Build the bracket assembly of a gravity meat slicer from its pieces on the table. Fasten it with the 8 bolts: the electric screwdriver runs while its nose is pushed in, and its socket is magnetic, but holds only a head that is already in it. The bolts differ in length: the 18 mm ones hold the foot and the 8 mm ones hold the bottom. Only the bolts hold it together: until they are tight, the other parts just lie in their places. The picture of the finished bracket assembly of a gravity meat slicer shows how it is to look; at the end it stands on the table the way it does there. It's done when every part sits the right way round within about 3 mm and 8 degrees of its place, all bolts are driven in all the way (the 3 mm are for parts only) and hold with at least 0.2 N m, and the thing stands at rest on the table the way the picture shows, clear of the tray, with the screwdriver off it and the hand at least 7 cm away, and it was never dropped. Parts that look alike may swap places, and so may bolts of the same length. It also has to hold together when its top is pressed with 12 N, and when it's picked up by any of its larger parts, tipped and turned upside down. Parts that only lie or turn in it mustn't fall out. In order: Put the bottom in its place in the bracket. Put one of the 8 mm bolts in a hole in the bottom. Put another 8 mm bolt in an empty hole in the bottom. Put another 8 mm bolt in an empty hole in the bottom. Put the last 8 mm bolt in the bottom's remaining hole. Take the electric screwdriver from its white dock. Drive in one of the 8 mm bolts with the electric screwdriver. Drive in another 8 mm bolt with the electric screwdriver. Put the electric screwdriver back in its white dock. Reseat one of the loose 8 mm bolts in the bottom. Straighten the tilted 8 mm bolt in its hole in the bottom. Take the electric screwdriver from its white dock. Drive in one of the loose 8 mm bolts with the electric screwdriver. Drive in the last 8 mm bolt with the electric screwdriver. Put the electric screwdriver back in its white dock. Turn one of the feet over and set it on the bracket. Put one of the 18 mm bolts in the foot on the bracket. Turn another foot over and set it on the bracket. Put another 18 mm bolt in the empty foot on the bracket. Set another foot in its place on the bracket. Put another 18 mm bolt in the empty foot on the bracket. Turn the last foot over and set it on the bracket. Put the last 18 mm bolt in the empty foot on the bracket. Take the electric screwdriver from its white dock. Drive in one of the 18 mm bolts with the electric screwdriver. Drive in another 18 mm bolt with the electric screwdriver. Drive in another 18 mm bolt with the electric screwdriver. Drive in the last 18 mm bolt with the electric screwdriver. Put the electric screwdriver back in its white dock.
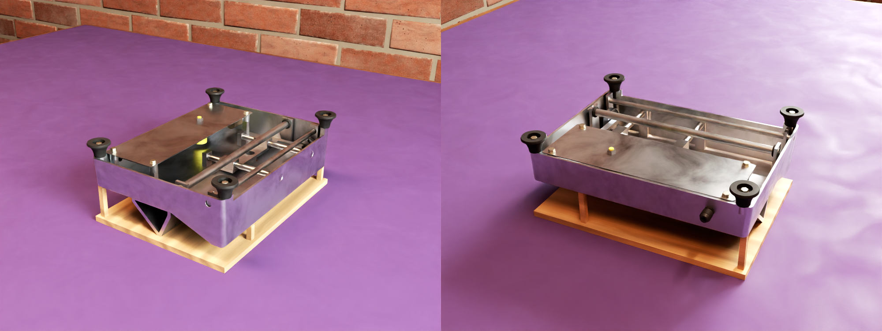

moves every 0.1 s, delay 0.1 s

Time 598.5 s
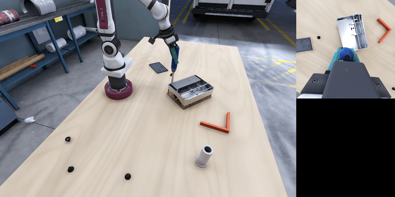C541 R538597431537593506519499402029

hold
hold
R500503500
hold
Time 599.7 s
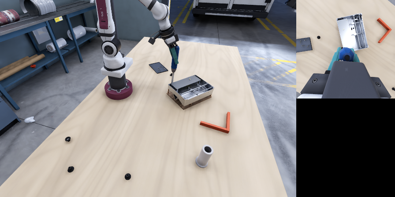C541 R538597431537593507519499402029

hold
hold
R500503500
hold
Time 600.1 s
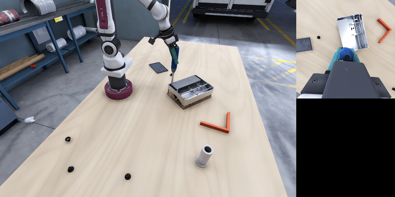C541 R538597431537593507519499402029

hold
R500503500
hold
hold
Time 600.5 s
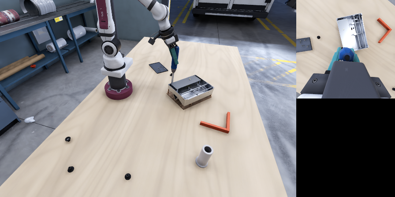C541 R538597431537593507519499402029

hold
R500503500
hold
R500503500
